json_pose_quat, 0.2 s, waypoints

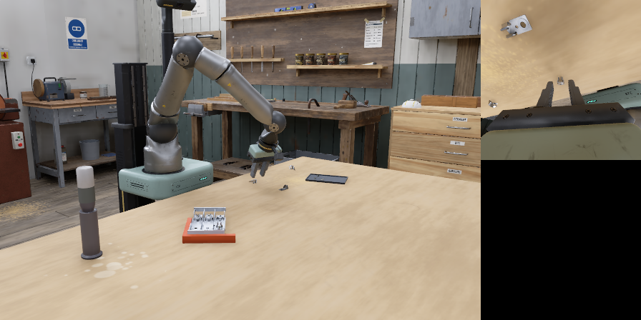R 386 145 46, -43 17 -89, -38 -93 1, 30. Base. Camera 1265 -1087 430, -60 77 -22, 79 61 0
{"arm": {"position": [0.386, 0.145, 0.046], "rotation": [0.043, -0.953, 0.188, 0.233], "gripper": 0.030}, "base": [0.000, 0.000, 0.000]}

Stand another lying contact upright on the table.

{"arm": {"position": [0.386, 0.145, 0.039], "rotation": [0.044, -0.953, 0.189, 0.232]}}
